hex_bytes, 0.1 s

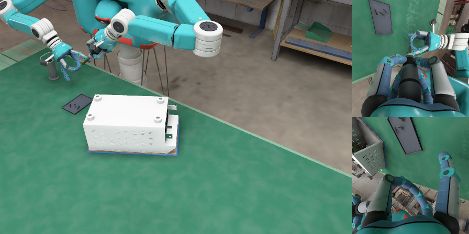R -415 746 1154, 62 71 -34, 30 19 94, 0, tips 0 -5 111, 75 0 122, 0 6 111, -76 0 121. L -309 624 1103, -62 70 34, -78 -51 -37, 22, tips 0 17 123, 19 0 123, 0 -19 122, -17 0 122. Base. Camera 848, 0 66 75, 100 0 0

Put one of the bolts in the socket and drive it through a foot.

800800800800800800FFF800800800800800800800800800800800800803802814800800800F0D800800800800800800800800800800800800800800800
